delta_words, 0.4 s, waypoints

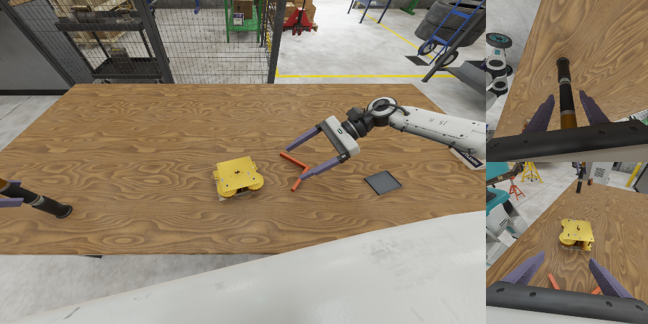R 177 446 327, -75 64 -16, -21 0 98, 110. L -631 420 200, 43 82 39, -67 0 74, 62. Base. Head -12 54. Camera 575, 0 81 59, 100 0 0

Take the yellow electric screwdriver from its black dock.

R right 0 L right 17 down 6 away 14 tipaway 0 open 1 B500500500
